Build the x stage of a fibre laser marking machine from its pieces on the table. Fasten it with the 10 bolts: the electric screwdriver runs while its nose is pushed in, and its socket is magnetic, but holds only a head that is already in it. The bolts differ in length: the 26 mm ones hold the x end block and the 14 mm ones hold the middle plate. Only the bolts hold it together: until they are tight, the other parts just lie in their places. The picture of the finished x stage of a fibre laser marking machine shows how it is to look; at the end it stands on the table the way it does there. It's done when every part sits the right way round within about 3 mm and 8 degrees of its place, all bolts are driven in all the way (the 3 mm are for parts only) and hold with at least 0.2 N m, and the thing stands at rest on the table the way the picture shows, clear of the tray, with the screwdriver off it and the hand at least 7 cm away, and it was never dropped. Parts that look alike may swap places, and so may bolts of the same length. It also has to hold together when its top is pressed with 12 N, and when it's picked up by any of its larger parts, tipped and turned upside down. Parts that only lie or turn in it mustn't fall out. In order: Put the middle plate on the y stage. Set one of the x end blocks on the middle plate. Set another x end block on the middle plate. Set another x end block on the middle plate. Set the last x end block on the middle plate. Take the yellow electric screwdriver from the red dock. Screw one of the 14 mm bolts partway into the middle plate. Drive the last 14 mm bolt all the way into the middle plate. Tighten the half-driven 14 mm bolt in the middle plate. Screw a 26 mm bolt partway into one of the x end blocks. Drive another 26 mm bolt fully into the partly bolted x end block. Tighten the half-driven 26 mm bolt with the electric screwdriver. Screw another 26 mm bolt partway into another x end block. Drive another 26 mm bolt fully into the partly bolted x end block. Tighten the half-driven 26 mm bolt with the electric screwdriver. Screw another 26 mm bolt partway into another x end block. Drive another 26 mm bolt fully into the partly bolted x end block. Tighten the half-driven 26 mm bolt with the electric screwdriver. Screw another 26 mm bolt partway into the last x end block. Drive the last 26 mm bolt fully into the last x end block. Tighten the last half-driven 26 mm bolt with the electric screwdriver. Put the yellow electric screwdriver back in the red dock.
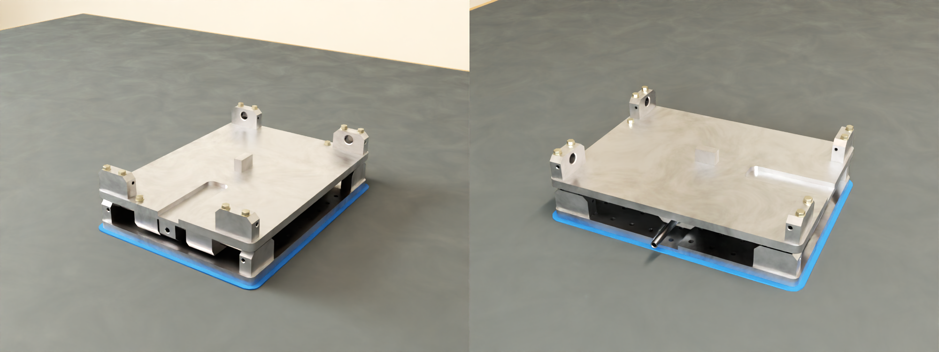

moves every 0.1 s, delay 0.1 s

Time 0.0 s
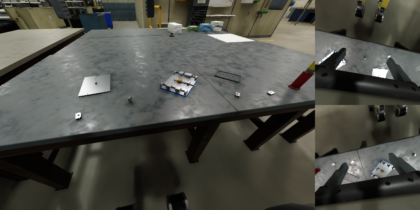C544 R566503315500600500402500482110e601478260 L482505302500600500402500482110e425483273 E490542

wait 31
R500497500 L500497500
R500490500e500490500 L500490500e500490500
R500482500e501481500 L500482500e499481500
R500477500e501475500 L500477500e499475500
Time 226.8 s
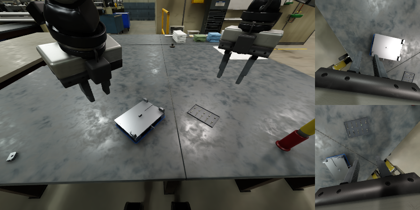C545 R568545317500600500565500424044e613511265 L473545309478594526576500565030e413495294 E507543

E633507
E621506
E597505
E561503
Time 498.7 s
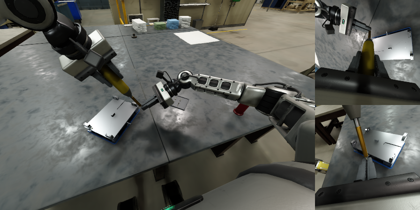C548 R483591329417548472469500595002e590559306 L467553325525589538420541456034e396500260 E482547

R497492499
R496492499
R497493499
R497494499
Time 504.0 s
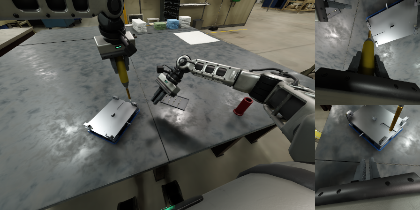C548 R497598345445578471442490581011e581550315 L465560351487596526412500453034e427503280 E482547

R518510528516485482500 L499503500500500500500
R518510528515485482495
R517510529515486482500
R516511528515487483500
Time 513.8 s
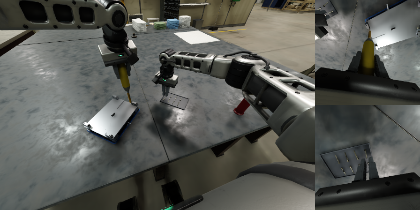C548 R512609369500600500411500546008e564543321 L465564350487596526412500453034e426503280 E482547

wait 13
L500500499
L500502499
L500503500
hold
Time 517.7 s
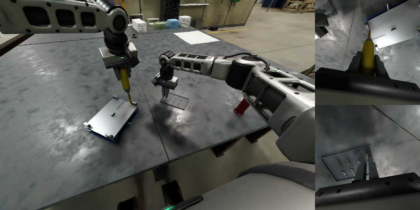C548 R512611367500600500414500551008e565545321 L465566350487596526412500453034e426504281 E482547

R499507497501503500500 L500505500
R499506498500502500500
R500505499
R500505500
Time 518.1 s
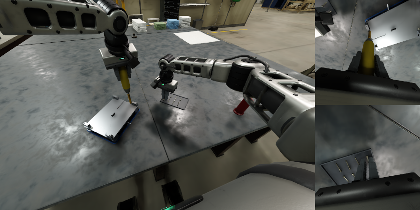C548 R511614366500600500415500553008e566546320 L465566350486596526412500453034e426504281 E482547

hold
hold
hold
hold
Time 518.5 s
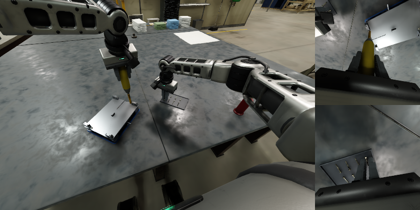C548 R512614366500600500415500553008e565546320 L465567350486595526412500453034e426504281 E482547

hold
hold
hold
hold
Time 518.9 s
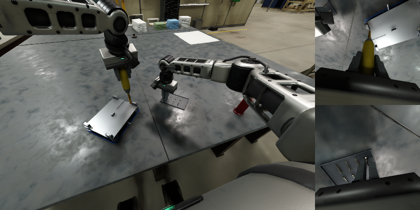C548 R512614366500600500415500553008e565546320 L465567350486595526412500453034e426504281 E482547

L500504500
hold
hold
hold
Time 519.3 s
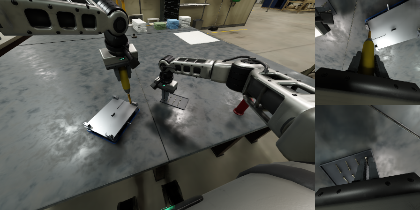C548 R512614366500600500415500553008e565546320 L465567350486595527412500453034e426504281 E482547

hold
hold
hold
hold
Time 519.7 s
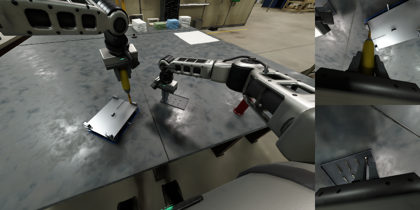C548 R512614366500600500415500553008e565546320 L465567350486595527412500453034e426504281 E482547

hold
hold
L500501500
L500498500
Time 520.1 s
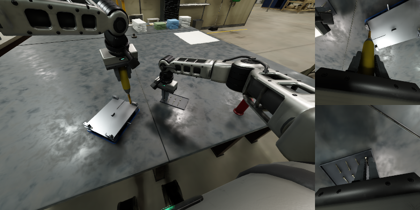C548 R512614366500600500415500553008e565546320 L465567350486595527412500453034e426504281 E482547

hold
hold
hold
hold
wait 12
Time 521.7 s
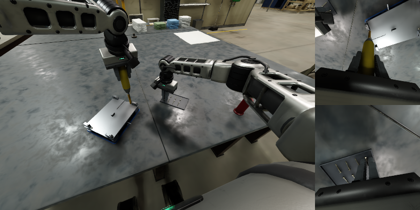C548 R512614366500600500415500553008e566546320 L465566350486595526412500453034e426504281 E482547

R500501500500500500492
R499501501 L500501500
L500503500
R499502501 L500504500
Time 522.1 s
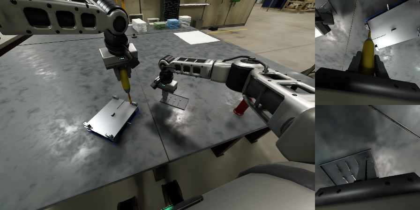C548 R511614366500600500415500553002e565546320 L465567350486595526412500453034e426504281 E482547

L500505500
hold
hold
hold
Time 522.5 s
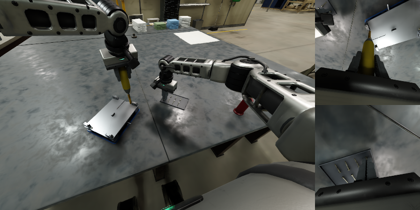C548 R511614367500600500415500553002e565546321 L465567350486595527412500453034e426504281 E482547

hold
L500504500
hold
hold
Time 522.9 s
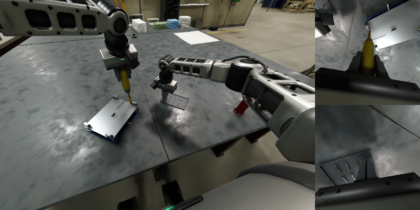C548 R511614367500600500415500553002e565546321 L465567350486595527412500453034e426504281 E482547

L500504501
hold
L500504500
L500504500
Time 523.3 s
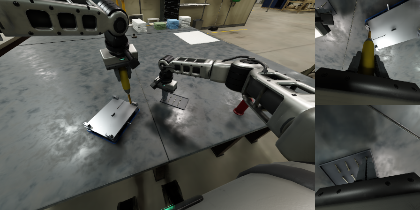C548 R511614367500600500415500553002e565546321 L465567350486596526412500453034e426504281 E482547

hold
hold
L500505500
hold
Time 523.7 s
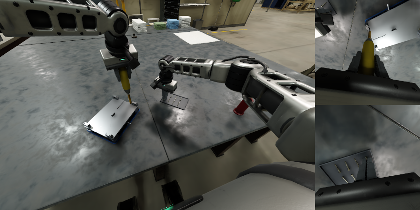C548 R511614367500600500415500553002e565546321 L465567350486595526412500453034e426505281 E482547

hold
hold
hold
hold
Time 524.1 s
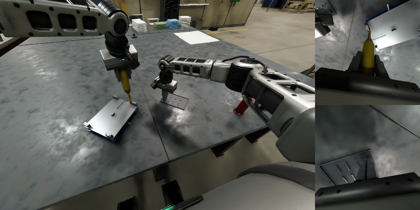C548 R511614367500600500415500553002e565546321 L465567350486595526412500453034e426505281 E482547

hold
hold
hold
hold
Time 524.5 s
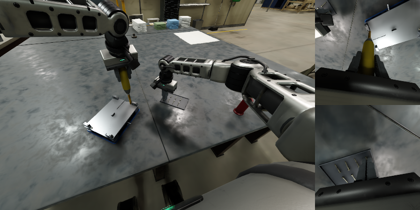C548 R511614367500600500415500553002e565546321 L465568350486595526412500453034e426505281 E482547

hold
hold
hold
L500504500
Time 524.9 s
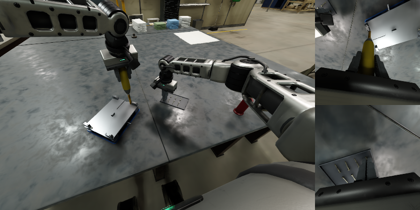C548 R511614367500600500415500553002e565546321 L465568350486595526412500453034e426505281 E482547

hold
hold
hold
hold
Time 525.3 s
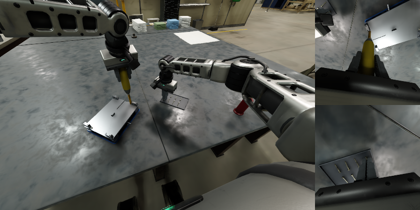C548 R511614367500600500415500553002e565546321 L465568350486595526412500453034e426505281 E482547

hold
hold
hold
hold
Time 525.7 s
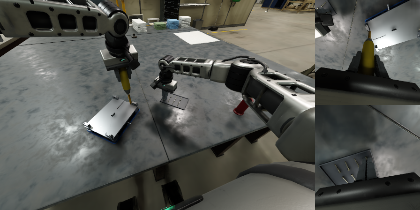C548 R511614367500600500415500553002e565546321 L465568350486595526412500453034e426505281 E482547

hold
hold
hold
hold
